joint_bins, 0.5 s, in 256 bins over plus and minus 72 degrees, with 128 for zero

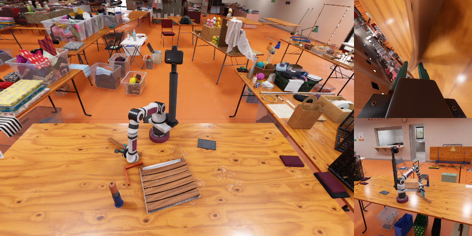R joints -20 60 107 -74 82 -84, 290 -82 30, -23 -85 -47, 72 18 -67, 28. Camera 667 728 979, -61 -50 -62, -66 75 5

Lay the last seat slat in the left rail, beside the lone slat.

131 118 127 135 128 116 178
